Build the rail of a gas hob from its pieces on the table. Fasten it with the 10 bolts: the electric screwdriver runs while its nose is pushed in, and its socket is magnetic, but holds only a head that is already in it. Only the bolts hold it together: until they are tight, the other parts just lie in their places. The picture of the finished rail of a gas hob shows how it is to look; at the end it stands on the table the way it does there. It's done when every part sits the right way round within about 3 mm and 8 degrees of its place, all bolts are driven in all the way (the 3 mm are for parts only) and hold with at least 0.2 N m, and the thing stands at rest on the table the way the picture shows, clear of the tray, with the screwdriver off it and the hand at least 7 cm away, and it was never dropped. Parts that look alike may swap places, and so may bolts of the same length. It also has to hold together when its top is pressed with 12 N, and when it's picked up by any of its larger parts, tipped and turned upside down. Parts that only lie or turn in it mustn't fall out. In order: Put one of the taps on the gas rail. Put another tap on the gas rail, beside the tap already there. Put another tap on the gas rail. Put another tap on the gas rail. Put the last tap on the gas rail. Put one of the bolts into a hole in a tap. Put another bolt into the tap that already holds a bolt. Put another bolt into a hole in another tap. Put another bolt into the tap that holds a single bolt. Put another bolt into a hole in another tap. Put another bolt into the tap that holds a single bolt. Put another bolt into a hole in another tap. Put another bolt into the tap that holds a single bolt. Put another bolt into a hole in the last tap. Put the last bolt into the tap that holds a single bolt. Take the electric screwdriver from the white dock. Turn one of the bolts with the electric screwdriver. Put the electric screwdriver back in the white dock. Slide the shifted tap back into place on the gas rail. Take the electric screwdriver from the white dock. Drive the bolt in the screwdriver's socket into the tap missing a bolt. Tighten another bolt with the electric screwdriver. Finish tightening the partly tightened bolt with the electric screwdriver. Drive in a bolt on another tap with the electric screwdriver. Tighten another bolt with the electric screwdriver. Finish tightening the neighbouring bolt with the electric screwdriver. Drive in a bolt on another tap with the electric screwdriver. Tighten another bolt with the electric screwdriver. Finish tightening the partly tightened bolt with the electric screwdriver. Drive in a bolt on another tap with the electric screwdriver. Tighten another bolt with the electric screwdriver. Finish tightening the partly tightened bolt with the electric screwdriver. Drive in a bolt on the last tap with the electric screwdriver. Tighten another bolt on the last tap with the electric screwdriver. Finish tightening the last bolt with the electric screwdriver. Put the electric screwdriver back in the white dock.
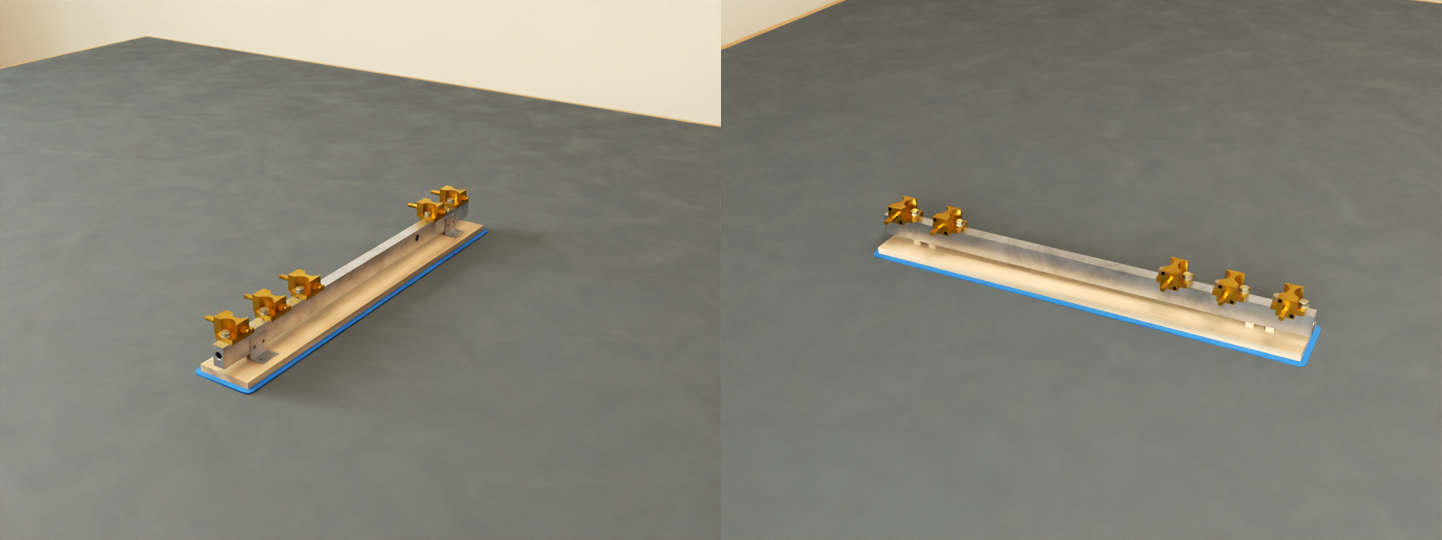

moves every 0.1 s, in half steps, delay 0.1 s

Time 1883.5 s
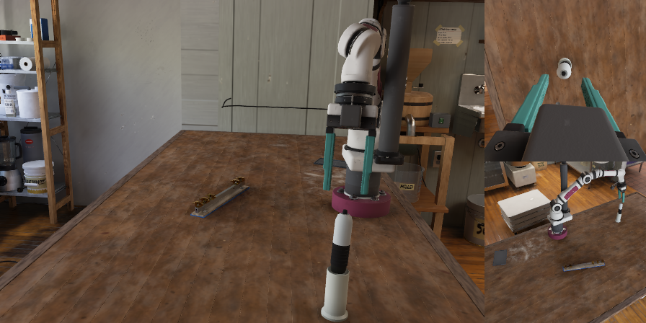C515 R548561433493597476405501531051

hold
hold
hold
hold
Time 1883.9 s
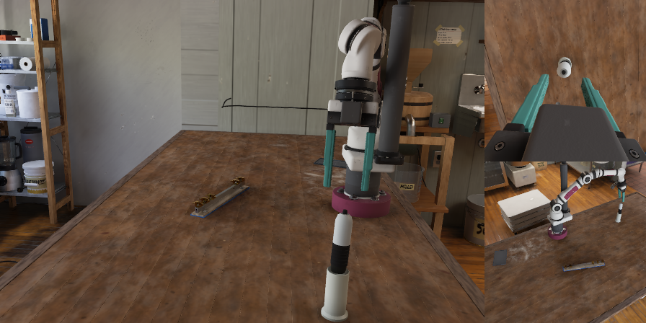C515 R548560433493597477405500531051

hold
hold
hold
hold
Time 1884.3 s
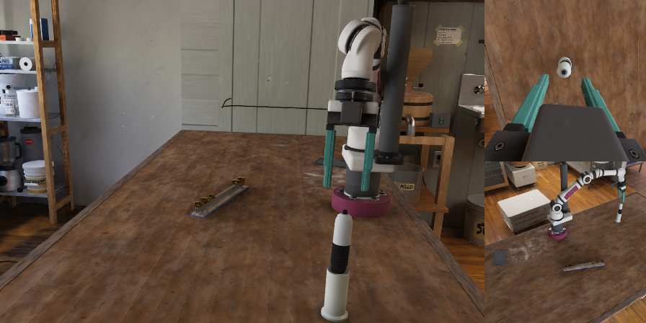C515 R548560433493597477405501531051

done
